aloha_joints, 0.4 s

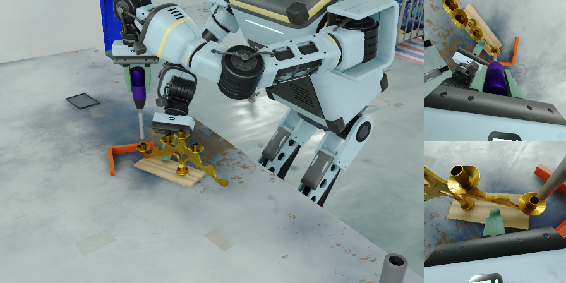R joints 65 24 -61 113 23 -65 28, 503 12 781, 53 49 -70, 68 -74 0, 0. L joints 110 -4 -59 68 67 -115 -55, 547 -37 982, 0 0 -100, 87 -50 0, 36. Torso joints 378. Base. Camera 1000 1012 1442, -48 -73 -48, -84 54 1
[1.916, -0.063, -1.028, 1.193, 1.173, -2.012, -0.968, 0.33, 1.128, 0.413, -1.066, 1.965, 0.410, -1.134, 0.487, 0.00, 0.378, 0.000, 0.000, 0.000]

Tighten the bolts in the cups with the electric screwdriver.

[1.919, -0.064, -1.028, 1.187, 1.175, -2.014, -0.969, 0.00, 1.126, 0.411, -1.071, 1.951, 0.415, -1.135, 0.484, 0.00, 0.378, 0.000, 0.000, 0.000]
